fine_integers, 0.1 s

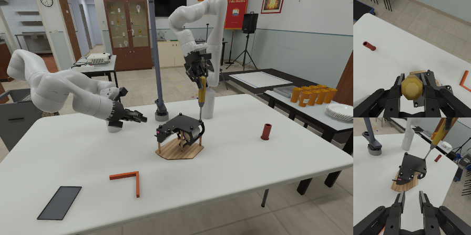R 497 -172 1054, -39 71 -59, 70 64 32, 30. L 385 141 1139, 43 26 -86, 50 -87 -1, 32. Camera 1146 -181 1410, -85 22 -49, 25 97 -1
49674,-17151,105416,-7647,-21912,-7986,3006,38477,14076,113864,-28053,-7461,-7553,3178

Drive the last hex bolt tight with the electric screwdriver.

49675,-17146,105417,-7647,-21911,-7986,3007,38477,14079,113365,-28079,-7452,-7548,2215
